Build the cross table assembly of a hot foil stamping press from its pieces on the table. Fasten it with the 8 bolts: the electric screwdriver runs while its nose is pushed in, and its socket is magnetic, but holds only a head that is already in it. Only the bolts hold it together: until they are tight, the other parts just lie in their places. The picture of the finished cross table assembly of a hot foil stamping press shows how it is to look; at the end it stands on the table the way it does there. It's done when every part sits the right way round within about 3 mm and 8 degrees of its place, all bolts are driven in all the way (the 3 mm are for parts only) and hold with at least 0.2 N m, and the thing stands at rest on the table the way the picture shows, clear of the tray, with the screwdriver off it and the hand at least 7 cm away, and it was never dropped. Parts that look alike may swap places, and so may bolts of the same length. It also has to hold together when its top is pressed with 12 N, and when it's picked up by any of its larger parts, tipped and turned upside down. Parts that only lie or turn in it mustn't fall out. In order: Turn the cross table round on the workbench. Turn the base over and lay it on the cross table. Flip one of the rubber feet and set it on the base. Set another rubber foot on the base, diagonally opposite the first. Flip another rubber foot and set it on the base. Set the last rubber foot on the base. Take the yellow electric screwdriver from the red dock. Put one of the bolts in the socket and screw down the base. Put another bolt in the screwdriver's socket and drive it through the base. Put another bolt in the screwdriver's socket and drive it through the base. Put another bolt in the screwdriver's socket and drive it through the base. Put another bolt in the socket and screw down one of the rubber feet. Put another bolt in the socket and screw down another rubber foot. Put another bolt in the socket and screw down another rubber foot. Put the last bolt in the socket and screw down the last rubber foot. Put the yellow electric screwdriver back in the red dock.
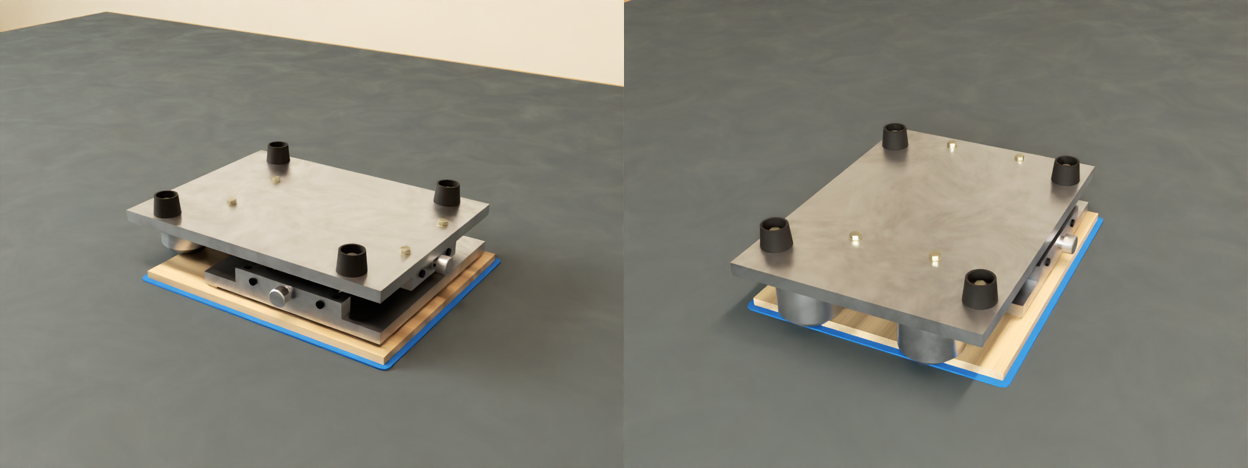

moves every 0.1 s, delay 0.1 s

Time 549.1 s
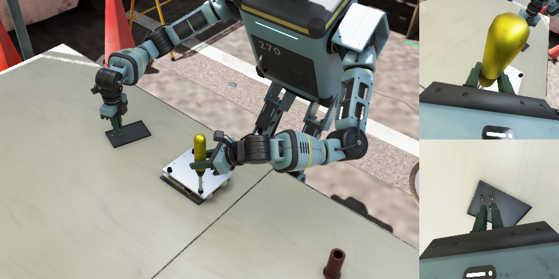C542 R415779568500600499537501593011e451728635 L487744491420551532537501593035e602735501

R501501499500500500505
R504502498500499500500
R507505498500498500500 L500506500
R508510497501498500497
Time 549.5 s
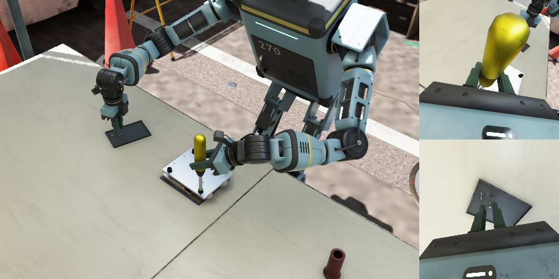C542 R416780567500600499535501594016e452728636 L487744491420551531537501593035e602735501

R507513497501498500500
R504512497
R501510499
hold
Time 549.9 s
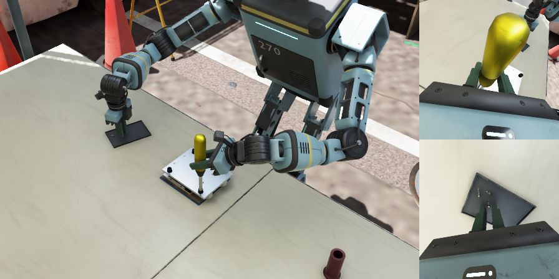C542 R418784566500600500534500594013e453730635 L487744491420551532537501593035e602735501

R500503500
R499501499500500500493
hold
hold
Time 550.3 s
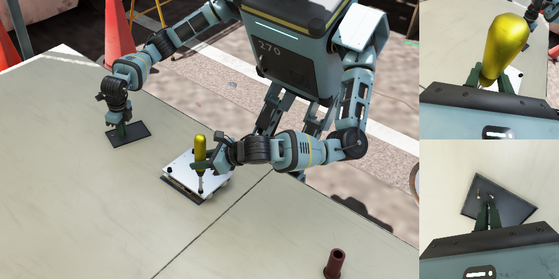C542 R418785566500600500534500594006e453730635 L488744491420551532537501593035e602735501

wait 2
R500499498
R501498497
R501498496
R501499495
R500501496
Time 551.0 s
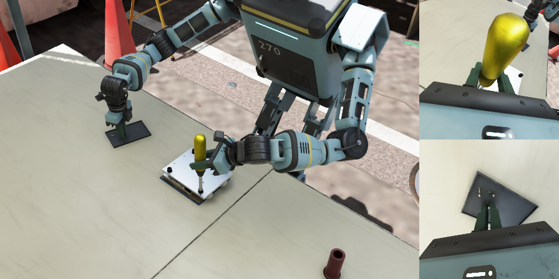C542 R419784565500600500534500594006e453730633 L488744491420551532537501593035e602735501

R499502498
R499502499
R500501499500500500505
hold
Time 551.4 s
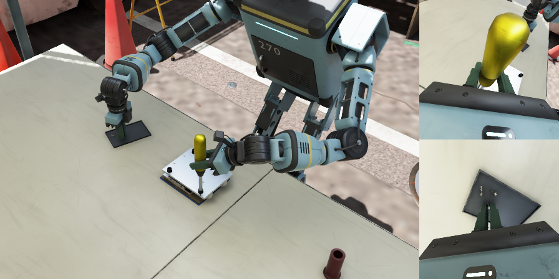C542 R418785564500600500534500594006e453730633 L487744491420551532537501593035e602735501

hold
R500498500
R500495500
R497490501
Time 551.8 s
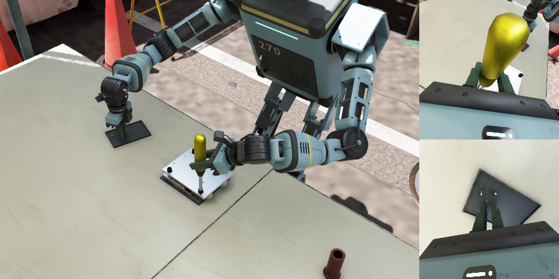C542 R419785564500600500534500594011e453730633 L487744491420551532537501593035e602735501

R493487502
R491488503
R492493503
R495496501
